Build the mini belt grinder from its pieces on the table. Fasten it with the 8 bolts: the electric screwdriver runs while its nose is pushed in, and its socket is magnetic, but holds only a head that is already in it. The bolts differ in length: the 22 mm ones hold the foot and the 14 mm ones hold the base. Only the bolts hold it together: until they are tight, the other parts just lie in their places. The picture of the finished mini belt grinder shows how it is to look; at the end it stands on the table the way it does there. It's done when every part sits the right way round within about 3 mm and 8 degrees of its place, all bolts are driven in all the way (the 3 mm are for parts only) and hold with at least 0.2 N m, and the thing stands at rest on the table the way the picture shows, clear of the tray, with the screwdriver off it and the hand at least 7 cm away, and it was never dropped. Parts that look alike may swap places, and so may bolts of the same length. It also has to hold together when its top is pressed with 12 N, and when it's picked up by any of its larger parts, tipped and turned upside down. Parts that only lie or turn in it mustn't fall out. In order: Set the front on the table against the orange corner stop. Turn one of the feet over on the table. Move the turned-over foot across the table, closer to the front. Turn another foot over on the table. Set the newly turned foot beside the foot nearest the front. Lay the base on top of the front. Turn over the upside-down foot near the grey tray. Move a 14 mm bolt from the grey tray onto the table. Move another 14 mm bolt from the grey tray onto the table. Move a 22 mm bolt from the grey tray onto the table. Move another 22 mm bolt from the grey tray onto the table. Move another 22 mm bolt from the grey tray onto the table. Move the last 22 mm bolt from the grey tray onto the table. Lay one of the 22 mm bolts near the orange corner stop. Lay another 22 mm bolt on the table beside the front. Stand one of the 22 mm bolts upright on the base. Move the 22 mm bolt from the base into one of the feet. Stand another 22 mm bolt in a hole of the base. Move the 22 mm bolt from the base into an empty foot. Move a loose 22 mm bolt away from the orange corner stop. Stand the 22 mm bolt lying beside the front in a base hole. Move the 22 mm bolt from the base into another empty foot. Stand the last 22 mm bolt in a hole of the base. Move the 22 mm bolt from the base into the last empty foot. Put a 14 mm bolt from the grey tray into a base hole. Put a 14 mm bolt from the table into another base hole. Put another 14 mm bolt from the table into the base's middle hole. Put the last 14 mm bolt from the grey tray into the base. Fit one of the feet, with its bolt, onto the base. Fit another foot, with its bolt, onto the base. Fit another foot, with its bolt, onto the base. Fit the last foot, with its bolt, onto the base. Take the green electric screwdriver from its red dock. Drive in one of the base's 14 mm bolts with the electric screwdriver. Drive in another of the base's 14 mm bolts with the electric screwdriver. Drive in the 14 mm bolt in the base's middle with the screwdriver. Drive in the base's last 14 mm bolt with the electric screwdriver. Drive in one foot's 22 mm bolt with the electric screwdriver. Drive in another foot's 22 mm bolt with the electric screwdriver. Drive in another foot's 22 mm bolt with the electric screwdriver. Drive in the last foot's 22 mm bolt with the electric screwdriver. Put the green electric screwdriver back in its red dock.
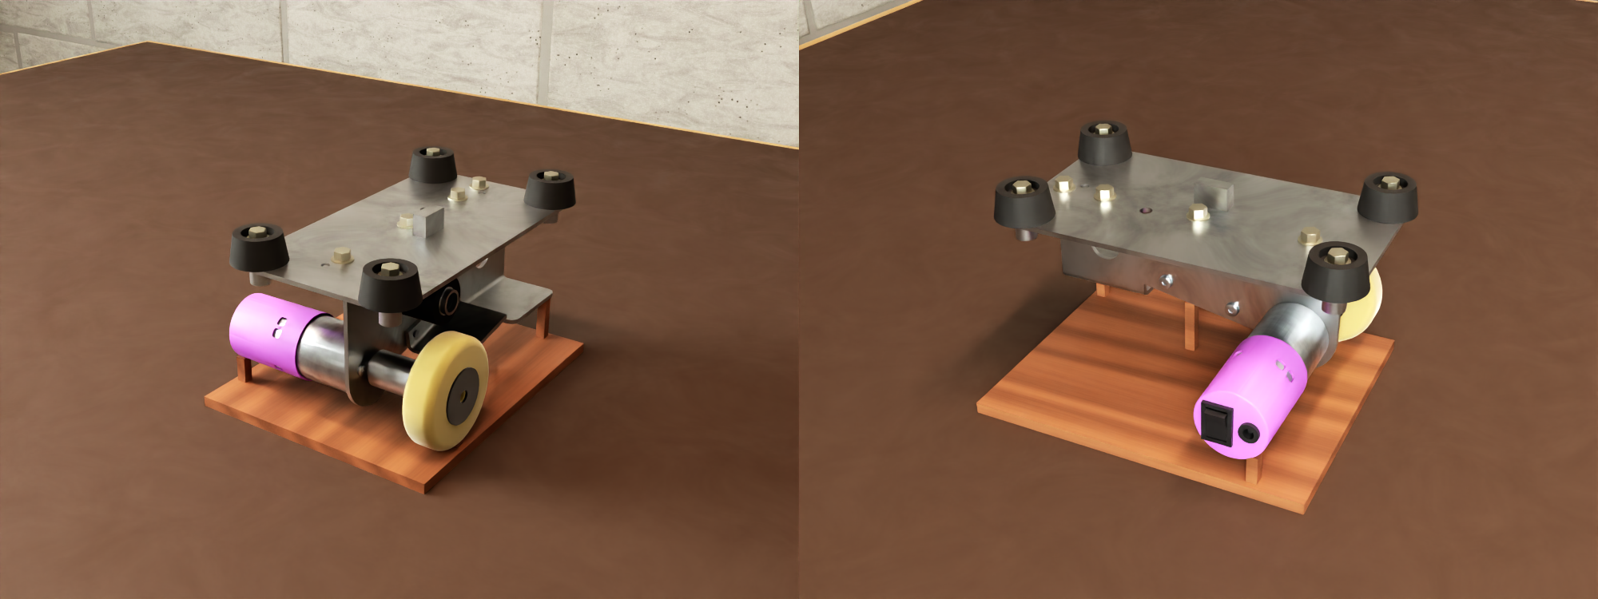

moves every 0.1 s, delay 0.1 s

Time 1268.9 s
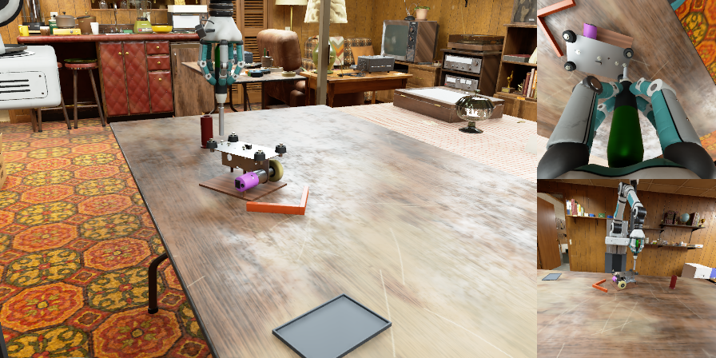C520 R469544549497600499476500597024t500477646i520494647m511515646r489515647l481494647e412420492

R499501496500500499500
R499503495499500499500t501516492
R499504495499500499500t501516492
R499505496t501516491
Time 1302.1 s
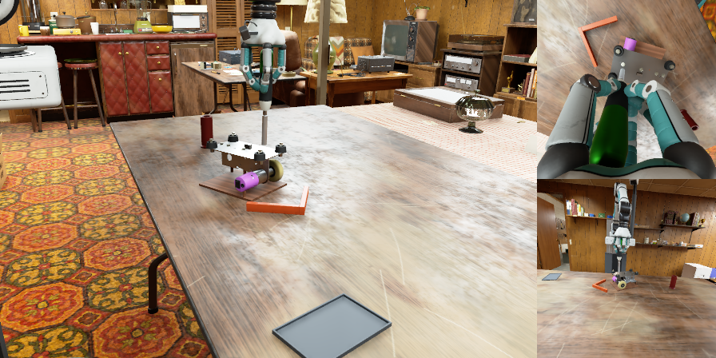C520 R495545530497600496476503597017t500472647i512491645m509502640r503511642l489511638e425426488

R494501492t498522489
R494502492500500498500t498522489
R496503494t498522489
R498503497500500499500t498522489
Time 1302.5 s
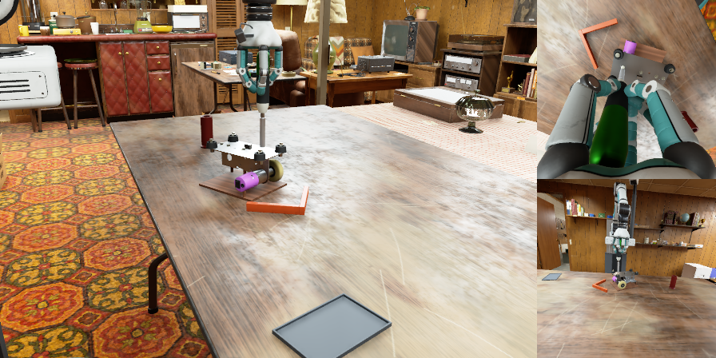C520 R493546528499600496476503597017t500472647i512491645m509502640r503511642l489511638e423424486

Rt498522489
Rt498522489
R500498499t498522489
Rt498522489i492508495
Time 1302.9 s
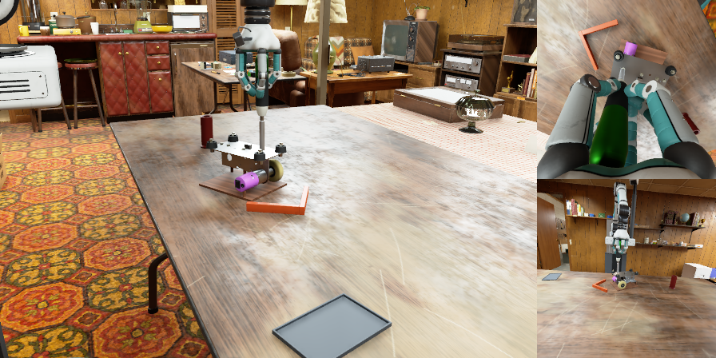C520 R492547527499600496476504597017t500472647i512491645m509502640r503511642l489511638e423424486

Rt498522489
Rt498522488l521490488
R499499499t498522488
R499500499t498522489
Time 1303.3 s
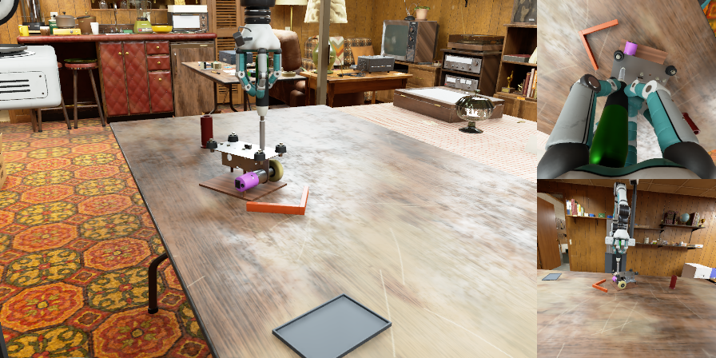C520 R492547527500600496476504597017t500472647i512491645m509502640r503511642l489511638e423424486

Rt498522489
Rt498522489
Rt498522489
Rt498522489
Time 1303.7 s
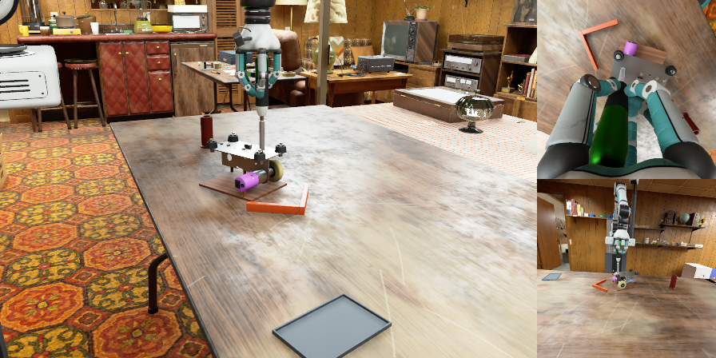C520 R492548527500600496476504597017t500472647i512491645m509502640r503511642l489511638e423424486

R499500499t498522489
R499500500t498522489
R499500501t498522489
R500499501t498522489
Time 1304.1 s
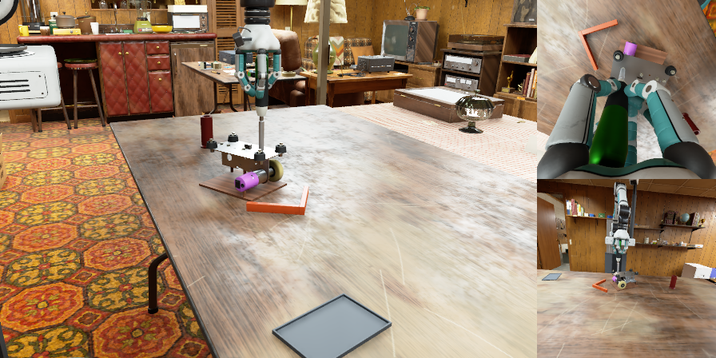C520 R492548527499600496476504597017t500472647i512491645m509502640r503511642l489511638e423424487

Rt498522489
R499500500t498522488l521491487
Rt498522488
R499499499t498522489
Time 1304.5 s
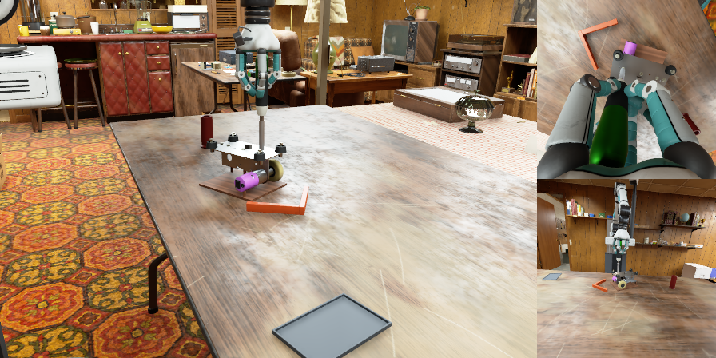C520 R492548528500600496476504597017t500472647i512491645m509502640r503511642l489511638e423424487

Rt498522489
R500499498t498522489
Rt498522489
Rt498522489
